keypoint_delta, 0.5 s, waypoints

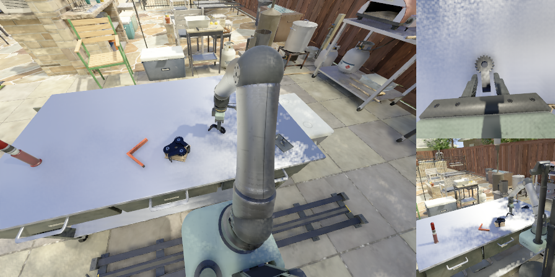R 65 595 570, 0 100 -1, -13 -1 -99, 36. Base. Head -13 52. Camera 651, 0 78 62, 100 0 0

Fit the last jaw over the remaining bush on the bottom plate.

R500513500501501501501501501 B500499500
